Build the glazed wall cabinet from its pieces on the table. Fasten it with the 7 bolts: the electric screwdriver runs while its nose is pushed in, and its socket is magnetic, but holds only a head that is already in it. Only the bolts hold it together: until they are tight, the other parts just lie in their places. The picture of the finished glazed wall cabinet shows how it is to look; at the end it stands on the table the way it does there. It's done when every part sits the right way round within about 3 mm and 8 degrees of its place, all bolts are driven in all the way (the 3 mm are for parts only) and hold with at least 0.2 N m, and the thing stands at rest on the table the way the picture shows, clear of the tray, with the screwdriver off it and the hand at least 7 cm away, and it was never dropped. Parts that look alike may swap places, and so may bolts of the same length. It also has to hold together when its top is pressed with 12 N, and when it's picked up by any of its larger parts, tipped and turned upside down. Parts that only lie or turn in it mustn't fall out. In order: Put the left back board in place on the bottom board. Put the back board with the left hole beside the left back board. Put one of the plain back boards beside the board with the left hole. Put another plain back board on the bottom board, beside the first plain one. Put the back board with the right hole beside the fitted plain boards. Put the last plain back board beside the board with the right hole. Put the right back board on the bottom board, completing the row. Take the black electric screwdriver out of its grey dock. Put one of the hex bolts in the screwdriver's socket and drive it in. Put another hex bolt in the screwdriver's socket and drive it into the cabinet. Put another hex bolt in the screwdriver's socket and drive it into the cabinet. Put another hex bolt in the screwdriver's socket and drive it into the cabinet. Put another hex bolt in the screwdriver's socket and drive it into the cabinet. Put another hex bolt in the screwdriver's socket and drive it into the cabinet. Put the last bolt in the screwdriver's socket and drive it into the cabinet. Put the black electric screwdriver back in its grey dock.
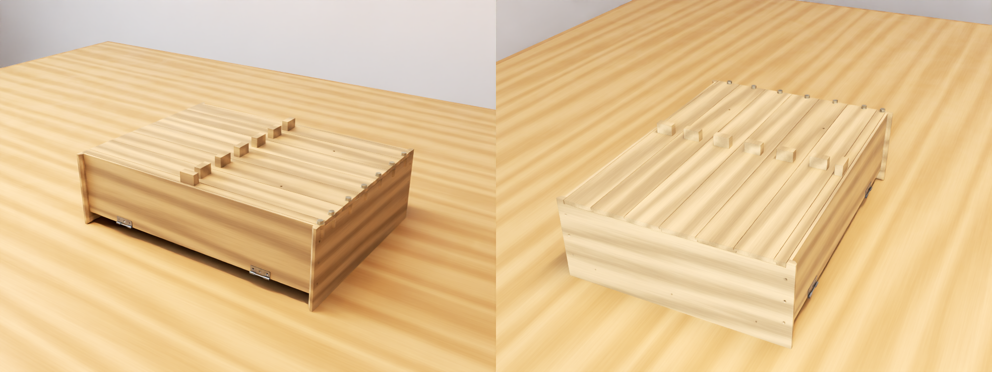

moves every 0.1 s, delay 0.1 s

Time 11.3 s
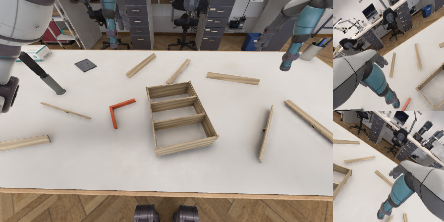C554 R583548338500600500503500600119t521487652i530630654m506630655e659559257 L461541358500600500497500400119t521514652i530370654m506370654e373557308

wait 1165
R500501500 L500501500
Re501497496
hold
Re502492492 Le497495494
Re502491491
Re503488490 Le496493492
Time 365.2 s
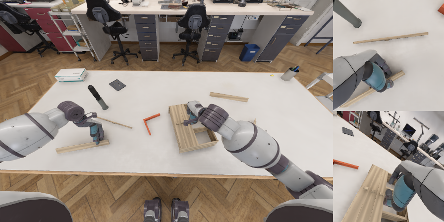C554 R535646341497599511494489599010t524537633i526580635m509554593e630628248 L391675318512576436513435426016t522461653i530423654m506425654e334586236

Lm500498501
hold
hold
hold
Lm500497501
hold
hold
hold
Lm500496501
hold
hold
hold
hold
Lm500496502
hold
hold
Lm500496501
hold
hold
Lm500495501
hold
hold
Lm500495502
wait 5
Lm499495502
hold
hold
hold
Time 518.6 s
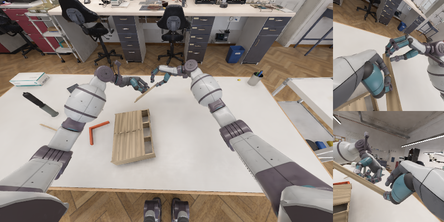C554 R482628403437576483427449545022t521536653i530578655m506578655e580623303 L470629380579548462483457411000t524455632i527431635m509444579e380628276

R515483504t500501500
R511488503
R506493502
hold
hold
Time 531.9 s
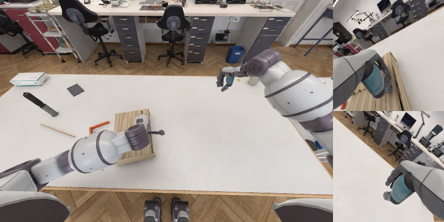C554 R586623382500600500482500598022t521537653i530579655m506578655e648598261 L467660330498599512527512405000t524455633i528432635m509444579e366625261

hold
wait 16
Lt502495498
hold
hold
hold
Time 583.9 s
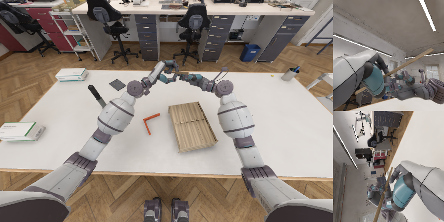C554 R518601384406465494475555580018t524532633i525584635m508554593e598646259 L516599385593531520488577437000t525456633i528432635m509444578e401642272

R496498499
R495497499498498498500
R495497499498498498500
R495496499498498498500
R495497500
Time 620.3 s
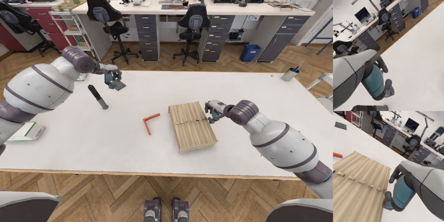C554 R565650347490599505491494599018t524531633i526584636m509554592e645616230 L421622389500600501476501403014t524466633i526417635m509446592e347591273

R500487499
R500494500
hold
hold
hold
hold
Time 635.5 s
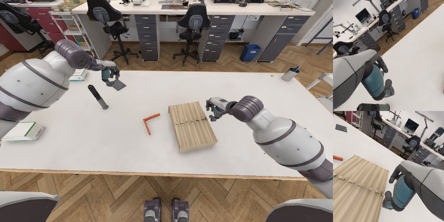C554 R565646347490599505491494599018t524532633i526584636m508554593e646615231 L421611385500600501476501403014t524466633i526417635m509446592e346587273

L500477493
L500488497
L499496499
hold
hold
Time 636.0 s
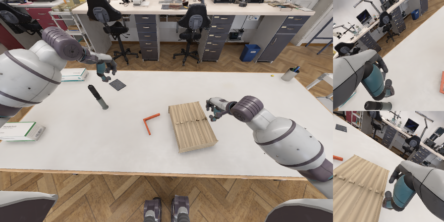C554 R565646347490599505491494599018t524532633i526584636m508554593e646615231 L421605383500600501476501403014t524466633i526417635m509446592e345585273

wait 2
B500502500
B501505500
B502510500
B503514500
B504517500
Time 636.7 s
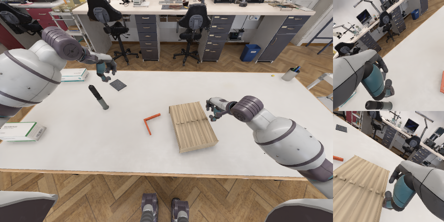C554 R565646347490599505491494599018t524532633i526584636m508554593e645615231 L421604383500600501476501403014t524466633i526417635m509446592e343585274

B505520500
B505524500
B506527500
B507530500
B507533500
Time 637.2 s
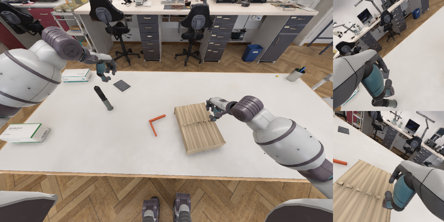C554 R565646347490599505491494599018t524532633i526584636m508554593e644615232 L421605383500600501476501403014t524466633i526417635m509446592e343585274

B507535500
R499500500 B508537500
B509539500
B509541500
B509541500
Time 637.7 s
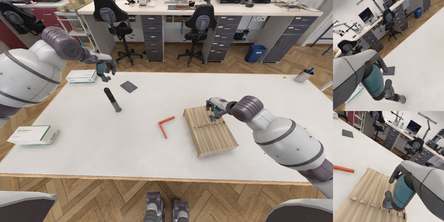C554 R565646347490599505491494599018t524532633i526584636m508554593e644615232 L421605383500600501476501403014t524466633i526417635m509446592e342585274

B509542500
B509542500
B509543500
B509542500
B509541500
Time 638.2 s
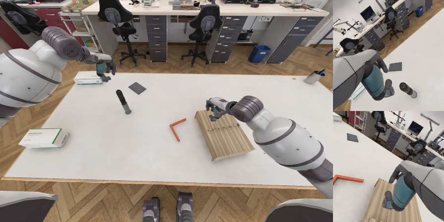C554 R565646347490599505491494599018t524532633i526584636m508554593e644615232 L421605383500600501476501403014t524466633i526417635m509446592e343585274

B509540500
L501500500 B509539500
B508537500
B507534500
B507532500
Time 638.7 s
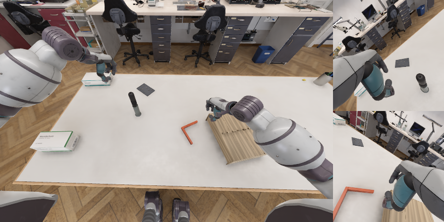C554 R565646347491599505491494599018t524532633i526584636m508554593e645615231 L421605383500600500476500403014t524466633i526417635m509446592e343585274

B507529500
B506527500
B505523500
B504520500
B504516500
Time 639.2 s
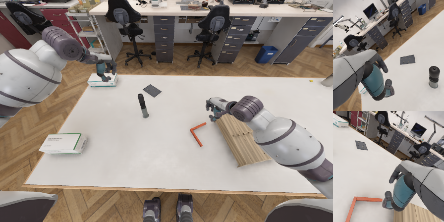C554 R565646347491599505491494599018t524532633i526584636m508554593e645615231 L422605383500600500476500403014t524466633i526417635m509446592e344585273

B503513500
B502509500
hold
hold
hold
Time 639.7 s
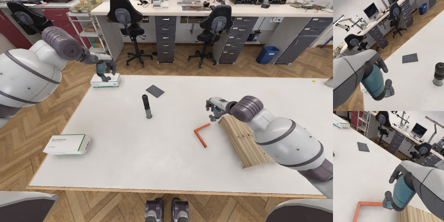C554 R565646347491599505491494599018t524532633i526584636m508554593e646615231 L422605383500600500476501403014t524466633i526417635m509446592e345585273

hold
hold
hold
hold
hold
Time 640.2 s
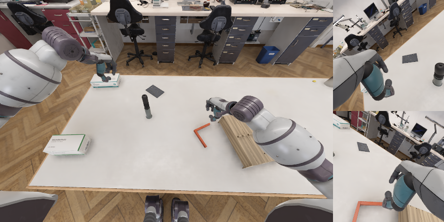C554 R565646347490599505491494599018t524532633i526584636m508554593e646615231 L421605383500600500476501403014t524466633i526417635m509446592e345585273

hold
hold
hold
hold
Rt501500500
Rt516508503i501503499m500501505
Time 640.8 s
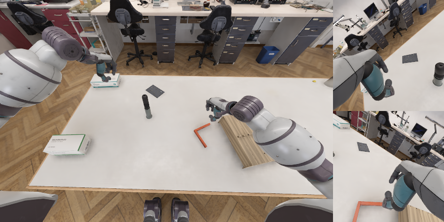C554 R565646347490599505491494599018t524532633i526584636m508554593e646615231 L421605383500600501476501403014t524466633i526417635m509446592e345585273

Rt544528500i503509497m499508518
Rt558550487i504510496m498528535
Rt545566469i506511496m499538535
Rt518561462i504509497m500535523
Rt500539474i503506498m500520509
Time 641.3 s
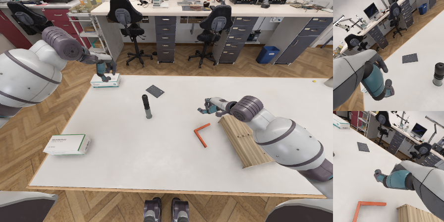C554 R565646347490599505491494599000t591599610i532598630m507590634e646615231 L421605383500600501476501403014t524466633i526417635m509446592e345585273

Rt493517489m500515504
Rt495506497
Rt496501501
Rt499501500
hold
hold
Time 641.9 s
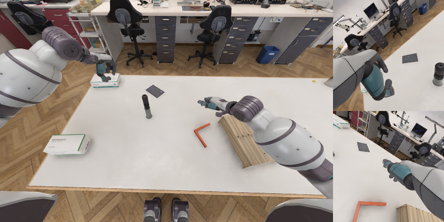C554 R565646347490599505491494599000t583618599i533601629m507605638e646615231 L421605383500600501476501403014t524466633i526417635m509446592e345585273

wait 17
R498499500499499501500
R494497501498498502500
R487494502497497505500
R479490502495495508500
R471486502492493511500
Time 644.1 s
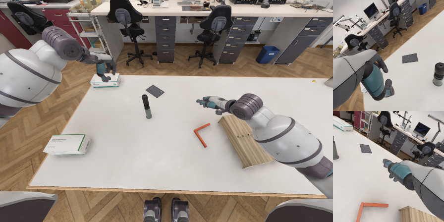C554 R560644347484599500487498599000t583618599i533601629m507605638e645616235 L421605383500600501476501403014t524466633i526417635m509446592e345585273

R466483504490491513500
R462482505489491515500
R461482505489490516500
R461484505489490516500
R461484507489490515500
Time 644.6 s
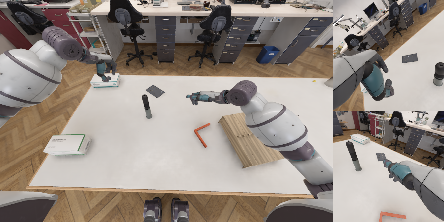C554 R541635349463590479470510595000t583618599i533601629m507605638e637620249 L421605383500600500476500403014t524466633i526417635m509446592e345585273

R460484507489491515500
R460484506489491515500
R460485505489491516500
R461485506490491516500
R461485506490491515500
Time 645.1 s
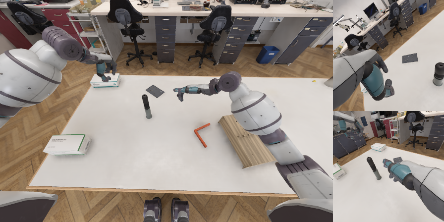C554 R520627351447572456452516586000t583618599i533601629m507605638e623627265 L421605383500600500476500403014t524466633i526417635m509446592e345585273

R461485505489490515500
R460485504489490515500
R459486504489491515500
R459485505490491515500
R458485506489491515500
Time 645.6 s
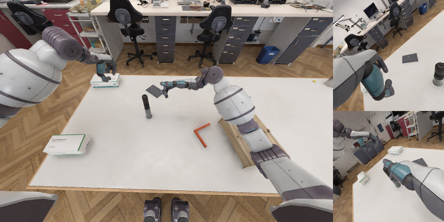C554 R500618352440548436434516573000t583618599i533601629m507605638e605632278 L421605383500600500476500403014t524466633i526417635m509446592e345585273

R459485506489491515500
R459486505489491515500
R460486504490491515500
R459487502490490515500
R460489501490491514500
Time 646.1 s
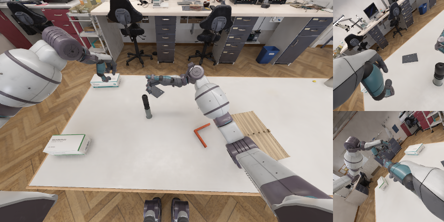C554 R480610354444519420419508558000t583618599i533601629m507605638e582636288 L421605383500600500476500403014t524466633i526417635m509446592e345585273

R463491501490492513500e464500513
R470498501492494510500e477497512
R479506502495495507500
R488516501497497505500
R494523501
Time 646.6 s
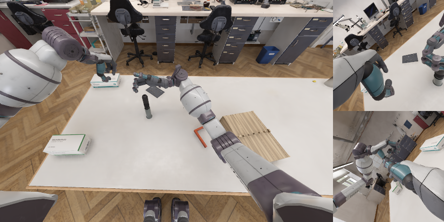C554 R466609355452501412412500548000t583618599i533601629m507605638e568636292 L421605383500600500476500403014t524466633i526417635m509446592e345585273

R498531500
R500534500
R501534499
R502531499
R502526499
